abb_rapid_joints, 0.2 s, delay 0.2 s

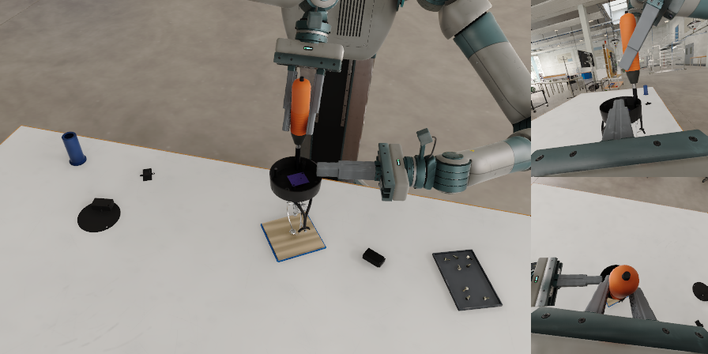R joints 111 16 -97 129 -108 90 -67, 536 -5 1066, 57 0 -82, 0 -100 0, 36. L joints 33 46 -45 112 -52 35 -70, 556 54 981, 17 -98 -3, -98 -17 0, 0. Torso joints 688. Base. Camera 1274 125 1626, -71 -19 -68, -26 97 -1
T_ROB_R: MoveAbsJ [111.0,16.2,-97.5,128.9,-107.9,89.6,-66.6], vmax, fine, tool0;
T_ROB_R: g_MoveTo 36.5;
T_ROB_L: MoveAbsJ [33.0,46.5,-45.2,111.6,-52.2,34.7,-69.8], vmax, fine, tool0;
T_ROB_L: g_MoveTo 0.0;
Set_torso [687.9];
Set_base [0.0,0.0,0.0];

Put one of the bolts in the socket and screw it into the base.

T_ROB_R: MoveAbsJ [110.4,16.2,-97.9,128.8,-108.6,89.4,-66.7], vmax, fine, tool0;
T_ROB_R: g_MoveTo 26.5;
T_ROB_L: MoveAbsJ [33.1,46.4,-45.2,111.5,-52.1,34.8,-69.9], vmax, fine, tool0;
T_ROB_L: g_MoveTo 0.2;
